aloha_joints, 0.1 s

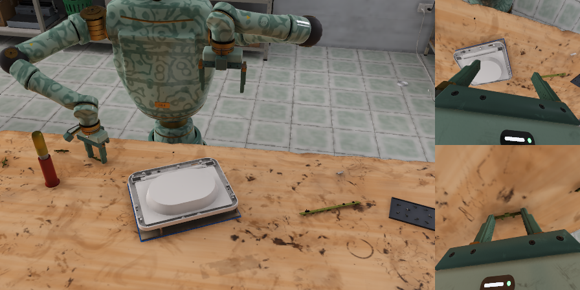R joints 89 47 -114 121 89 -79 127, 379 -197 15, 0 0 -100, -41 -91 0, 56. L joints 122 61 -86 125 159 -129 112, 380 257 333, 0 0 -100, 0 100 0, 110. Torso joints 281. Base. Camera 1469 375 937, -79 -10 -60, -12 99 0
[2.121, 1.072, -1.495, 2.178, 2.769, -2.249, 1.960, 1.00, 1.557, 0.815, -1.990, 2.104, 1.548, -1.387, 2.221, 0.51, 0.281, 0.000, 0.000, 0.000]

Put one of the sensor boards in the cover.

[2.066, 1.070, -1.449, 2.175, 2.727, -2.223, 1.855, 1.00, 1.576, 0.823, -1.984, 2.122, 1.567, -1.397, 2.217, 0.47, 0.281, 0.000, 0.000, 0.000]
